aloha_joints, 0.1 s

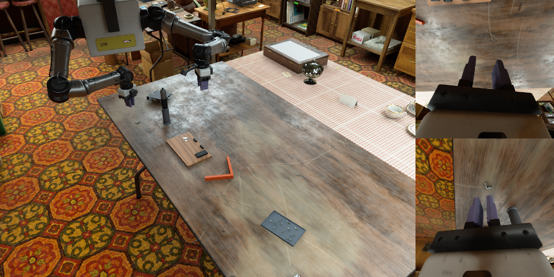R joints 64 16 -103 124 58 -89 71, 274 5 131, 0 0 -100, -66 75 0, 11. L joints 51 60 -46 109 75 -104 130, 480 367 283, 0 0 -100, -100 -1 0, 35. Torso joints 720. Base. Camera 1881 -34 1083, -76 23 -62, 30 95 -2
[0.891, 1.042, -0.800, 1.894, 1.310, -1.814, 2.277, 0.37, 1.114, 0.274, -1.798, 2.160, 1.015, -1.547, 1.232, 0.12, 0.720, 0.000, 0.000, 0.000]

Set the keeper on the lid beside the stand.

[0.890, 1.042, -0.800, 1.894, 1.310, -1.813, 2.276, 0.37, 1.052, 0.275, -1.870, 2.070, 0.918, -1.465, 1.197, 0.12, 0.720, 0.000, 0.000, 0.000]
